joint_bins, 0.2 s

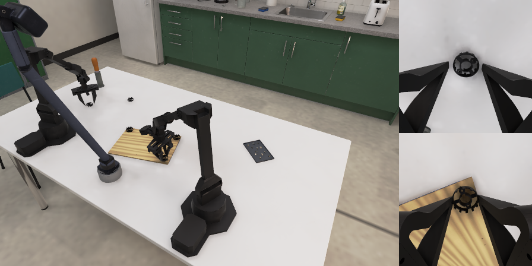R joints 67 9 118 1 53 -23, 193 -150 789, -1 0 -100, -100 1 1, 37. L joints -15 4 128 0 48 45, 353 550 779, 0 0 -100, -87 50 0, 51. Camera -491 -757 1633, 68 40 -62, 52 -86 0

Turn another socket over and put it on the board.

127 129 128 128 127 127 127 128 129 129 128 126 128 208
